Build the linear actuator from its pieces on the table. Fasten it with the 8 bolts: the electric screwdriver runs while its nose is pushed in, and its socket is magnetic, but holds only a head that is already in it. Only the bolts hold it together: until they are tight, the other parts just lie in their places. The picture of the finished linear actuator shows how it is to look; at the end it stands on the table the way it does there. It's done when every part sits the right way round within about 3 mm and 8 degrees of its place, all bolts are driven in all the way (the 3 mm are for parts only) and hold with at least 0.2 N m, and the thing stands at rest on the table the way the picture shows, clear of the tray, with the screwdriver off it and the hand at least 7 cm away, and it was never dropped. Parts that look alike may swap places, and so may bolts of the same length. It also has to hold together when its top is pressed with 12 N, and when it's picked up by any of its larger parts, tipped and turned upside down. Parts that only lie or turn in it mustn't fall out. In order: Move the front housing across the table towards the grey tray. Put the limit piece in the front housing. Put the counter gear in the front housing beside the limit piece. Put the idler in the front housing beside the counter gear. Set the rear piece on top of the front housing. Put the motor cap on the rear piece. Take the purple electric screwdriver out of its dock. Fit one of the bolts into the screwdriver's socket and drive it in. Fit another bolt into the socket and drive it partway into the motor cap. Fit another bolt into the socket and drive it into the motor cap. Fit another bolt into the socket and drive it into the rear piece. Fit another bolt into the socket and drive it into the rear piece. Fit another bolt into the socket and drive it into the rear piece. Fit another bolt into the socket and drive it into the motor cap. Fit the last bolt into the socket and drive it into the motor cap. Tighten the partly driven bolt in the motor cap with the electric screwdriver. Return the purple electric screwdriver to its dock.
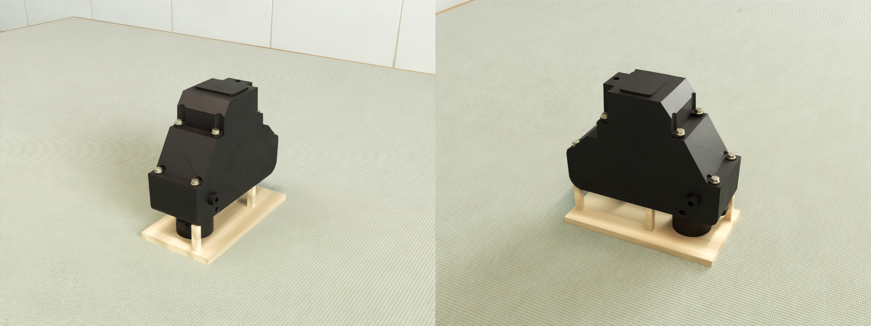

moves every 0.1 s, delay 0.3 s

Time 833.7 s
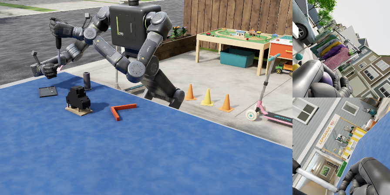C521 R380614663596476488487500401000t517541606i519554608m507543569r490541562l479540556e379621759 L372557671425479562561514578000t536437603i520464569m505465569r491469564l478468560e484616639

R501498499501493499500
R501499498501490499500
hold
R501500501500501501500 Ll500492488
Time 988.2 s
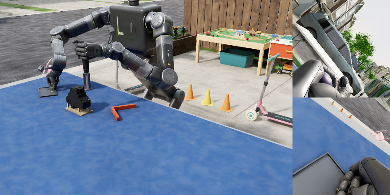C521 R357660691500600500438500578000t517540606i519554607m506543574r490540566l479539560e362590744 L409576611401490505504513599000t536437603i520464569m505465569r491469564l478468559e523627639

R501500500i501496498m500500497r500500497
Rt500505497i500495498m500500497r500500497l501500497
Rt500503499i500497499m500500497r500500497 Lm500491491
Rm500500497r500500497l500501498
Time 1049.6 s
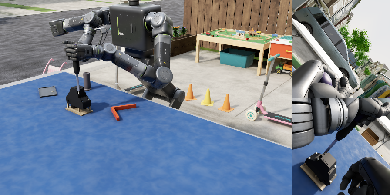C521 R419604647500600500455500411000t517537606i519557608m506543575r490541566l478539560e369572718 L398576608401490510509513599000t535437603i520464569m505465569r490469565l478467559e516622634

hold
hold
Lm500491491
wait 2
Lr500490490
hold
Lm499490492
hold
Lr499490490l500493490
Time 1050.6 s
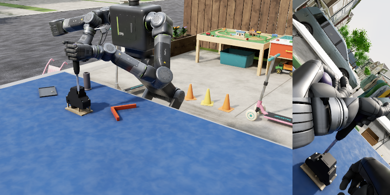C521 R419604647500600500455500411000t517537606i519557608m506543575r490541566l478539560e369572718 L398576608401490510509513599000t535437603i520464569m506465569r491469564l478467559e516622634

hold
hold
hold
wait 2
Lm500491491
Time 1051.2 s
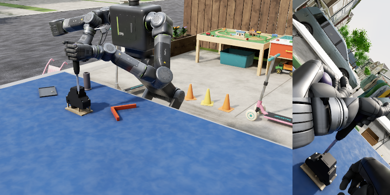C521 R419604647500600500455500411000t517537606i519557608m506543575r490541566l478539560e369572718 L398576608401490510509513599000t535437603i520464569m505465569r491469564l478467559e516622634

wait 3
L499499502
L499499503
hold
hold
Li502491486m501490492
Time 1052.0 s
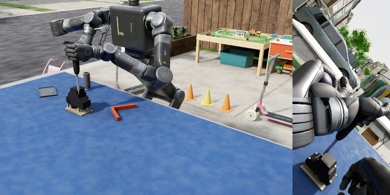C521 R419604647500600500455500411000t517537606i519557608m506543575r490541566l478539560e369572718 L398576609401489510509513599000t535437603i520464569m505465569r491469564l478468559e516622634

hold
hold
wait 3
Lm500491491
Lr498490490
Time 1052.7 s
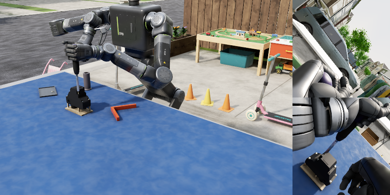C521 R419604647500600500455500411000t517537606i519557608m506543575r490541566l478539560e369572718 L398576609401489510509513599000t536437603i520464569m506465569r491469564l478468559e516623635

hold
Lm499490492l501493490
hold
Lr499490490
hold
Ll499491490
hold
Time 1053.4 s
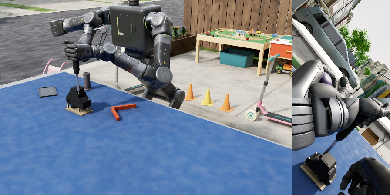C521 R419604647500600500455500411000t517537606i519557608m506543575r490541566l478539560e369572718 L398576609401489510509513599000t536437603i520464569m505465569r491469564l478467559e516623635

hold
hold
Li501490487
Lr500490490
hold
Lm500491491l500491489
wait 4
Lm501490492
hold
hold
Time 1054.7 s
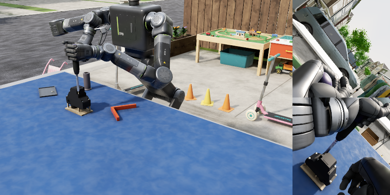C521 R419604647500600500455500411000t517537606i519557608m506543575r490541566l478539560e369572718 L398576609401489510509513599000t535437603i520464569m506465569r491469564l478467558e516623634

hold
Lr499490490
hold
Lm500491491
hold
hold
Lm499490492
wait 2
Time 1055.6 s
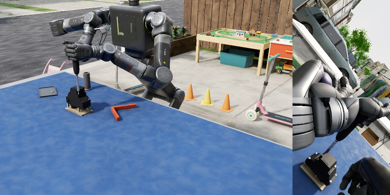C521 R419604647500600500455500411000t517537606i519557608m506543575r490541566l478539560e369572718 L398576609401489510509513599000t535437603i520464569m506465569r491469564l478467558e516623635

hold
L499498502
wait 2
L500499501r498490491
L501500501
Lm500491491
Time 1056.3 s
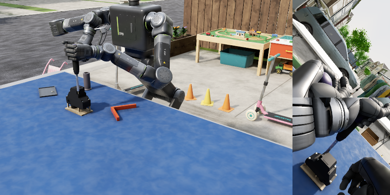C521 R419604647500600500455500411000t517537606i519557608m506543575r490541566l478539560e369572718 L398576609401490510509513599000t535437603i520464569m505465569r491469564l478467558e516623635

L500500502
Lr499490490
L500500502
L500500501
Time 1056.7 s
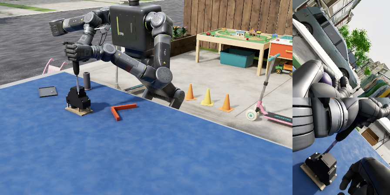C521 R419604647500600500455500411000t517537606i519557608m506543575r490541566l478539560e369572718 L398576609401490510509513599000t535437603i520464569m505465569r490469565l478467558e516623635

L500498501m501490492
Lr500490490
hold
L501498502i502491487
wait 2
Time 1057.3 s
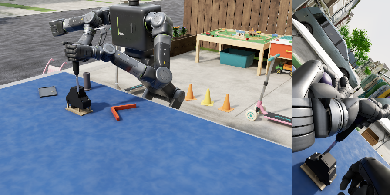C521 R419605647500600500455500411000t517537606i519557608m506543575r490541566l478539560e369572718 L398577609401490510509513599000t535437603i520464569m506465569r491469564l478467558e516623635

hold
Lm499491491
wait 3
L500499501r499490490
hold
L500500500m500490492
hold
hold
L501498502
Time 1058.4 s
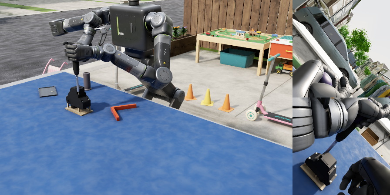C521 R419604647500600500455500411000t517537606i519557608m506543575r490541566l478539560e369572718 L398577609401490510509513599000t536437603i520464569m505465569r491469564l478467558e516623635

hold
L501498503
hold
hold
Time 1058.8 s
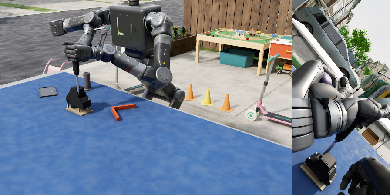C521 R419605647500600500455500411000t517537606i519557608m506543575r490541566l478539560e369572718 L398577609401490510509513599000t536437603i520464569m505465569r491469564l478467558e516623635

L499499501
Li501490487
hold
L500499502r498490491
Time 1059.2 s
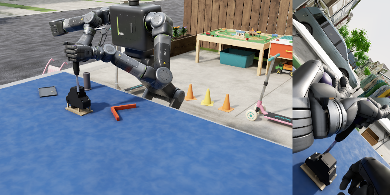C521 R419604647500600500455500411000t517537606i519557608m506543575r490541566l478539560e369572718 L398577609401489510509514599000t536437603i520464569m505465569r491469564l478467558e516623635

L500499501
L500500501
hold
Lr499490490
hold
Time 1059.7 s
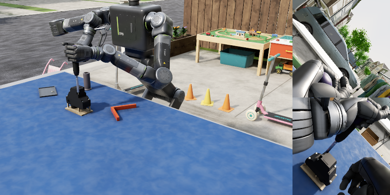C521 R419604647500600500455500411000t517537606i519557608m506543575r490541566l478539560e369572718 L398578609401490510509513599000t535437603i520464569m505465569r490469565l478467558e516624636

hold
Le467534552
hold
Lr500490490
hold
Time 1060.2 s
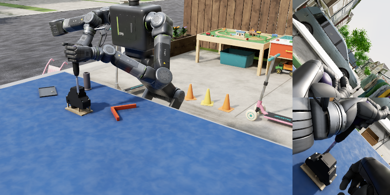C521 R419604647500600500455500411000t517537606i519557608m506543575r490541566l478539560e369572718 L398578609401490510509513599000t535437603i520464569m505465569r491469565l478467558e516624636

hold
hold
Lm501491491
hold
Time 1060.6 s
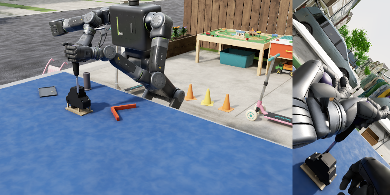C521 R419604647500600500455500411000t517537606i519557608m506543575r490541566l478539560e369572718 L398578609401490511509514599000t535437603i520464569m505465569r491469564l478467558e508632649

hold
hold
hold
Lr499490490
Lm500490491
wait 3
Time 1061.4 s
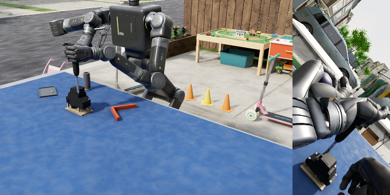C521 R419604647500600500455500411000t517537606i519557608m506543575r490541566l478539560e369572718 L398578609401490510509513599000t535437603i520464569m505465569r491469564l478467558e508633649

Li502491486m499490492
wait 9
Lm500491491
hold
hold
Li501490487
hold
L500499501r498490491
L500502501
L500504501
L500506501m501490492
L500507501r499490490
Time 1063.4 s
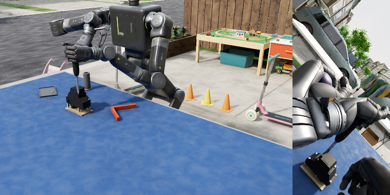C521 R419604647500600500455500411000t517537606i519557608m506543575r490541566l478539560e369572718 L398578609401490510509513599000t535437603i520464569m505465569r491469564l478467558e508633649

L500507501
L500506500
L500506500
L500506499m500490492r499490490
